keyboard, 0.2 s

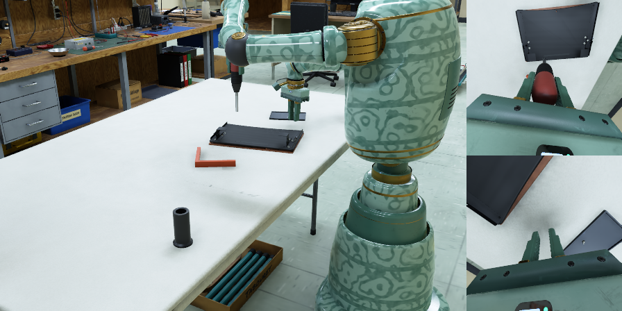R 227 608 1845, -2 100 0, -62 -1 78, 20. L 2 377 1667, 0 100 -1, 81 0 -59, 36. Base. Camera 648, -1 38 92, 100 2 0

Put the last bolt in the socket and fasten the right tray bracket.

R> d3 w3 q2 l1 L> x10
